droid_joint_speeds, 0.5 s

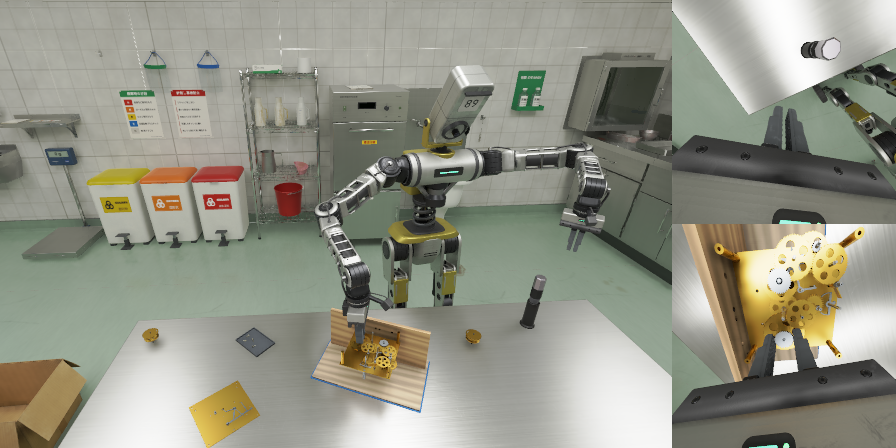R joints 52 61 -58 70 78 -80 -59, 477 -453 897, 4 6 -100, 89 -45 1, 25. L joints 110 61 -111 105 99 -85 -9, 430 298 1055, 0 -1 -100, -77 -64 1, 7. Torso joints 486. Base. Camera 1222 -719 1650, -87 23 -44, 25 97 0

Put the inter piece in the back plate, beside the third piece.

[-0.07, -0.02, 0.12, -0.01, -0.05, -0.04, 1.51, 1.00, 0.00, 0.00, 0.00, 0.00, 0.00, 0.00, 0.00, 0.92, 0.000, 0.000, 0.000, 0.000]
